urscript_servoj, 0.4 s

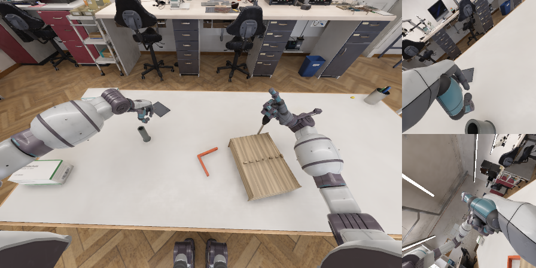R joints 31 36 -6 86 145 -84 6, 574 -260 306, -58 76 28, 81 56 17, 0, tips 86 116 98, 31 45 90, 7 37 75. L joints 59 60 -54 105 47 -54 32, 710 325 114, 0 0 -100, -98 21 0, 1, tips 24 -43 133, 27 -74 135, 8 -54 93. Torso joints 512. Base. Camera 165 2 714, 59 1 -81, 2 -100 0
servoj([0.5448, 0.6216, -0.1093, 1.5005, 2.5272, -1.4713, 0.1101]) # right
rq_move(255) # right
set_thumb([0.086, 0.116, 0.098]) # right
set_index([0.031, 0.045, 0.090]) # right
set_middle([0.007, 0.037, 0.075]) # right
servoj([1.0270, 1.0503, -0.9459, 1.8250, 0.8290, -0.9431, 0.5543]) # left
rq_move(252) # left
set_thumb([0.024, -0.043, 0.133]) # left
set_index([0.027, -0.074, 0.135]) # left
set_middle([0.008, -0.054, 0.093]) # left
set_torso([0.512])
set_base([0.000, 0.000, 0.0000])

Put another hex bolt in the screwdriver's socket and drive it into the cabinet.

servoj([0.5404, 0.6161, -0.1086, 1.4935, 2.5357, -1.4721, 0.1147]) # right
set_thumb([0.083, 0.118, 0.099]) # right
set_index([0.031, 0.046, 0.085]) # right
set_middle([0.008, 0.041, 0.073]) # right
servoj([1.0286, 1.0496, -0.9456, 1.8246, 0.8294, -0.9442, 0.5537]) # left
set_thumb([0.024, -0.042, 0.133]) # left
set_index([0.026, -0.075, 0.135]) # left
set_middle([0.008, -0.055, 0.093]) # left
set_base([0.000, 0.000, -0.0003])
